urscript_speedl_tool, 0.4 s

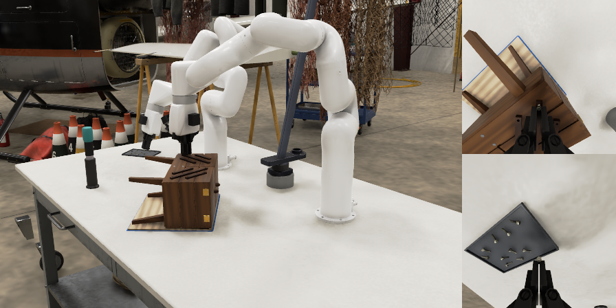R -380 576 2204, -28 95 -13, 55 4 -84, 2. L -157 451 1672, 0 100 0, 68 0 74, 6. Camera 635, 0 27 96, 100 2 0

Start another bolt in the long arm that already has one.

speedl(in_tool([-0.013, -0.004, -0.042, 0.00, 0.00, 0.00]), a=5) # right
rq_move(255) # right
speedl(in_tool([-0.002, 0.000, 0.002, 0.00, 0.00, 0.00]), a=5) # left
rq_move(254) # left
